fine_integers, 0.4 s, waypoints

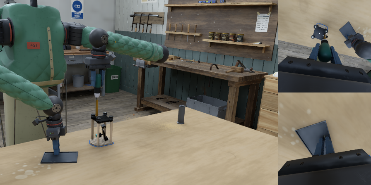R 613 -118 780, 4 5 -100, -81 58 -1, 8. L 604 90 1066, -1 -1 -100, 3 -100 0, 34. Camera 1699 -584 1344, -74 63 -24, 64 77 5
61310,-11833,77994,-14071,27411,350,802,60428,8996,106582,31362,511,-186,3404

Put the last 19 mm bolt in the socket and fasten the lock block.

61282,-11797,77467,-14061,27401,488,901,60426,9007,106660,31354,514,-187,2407
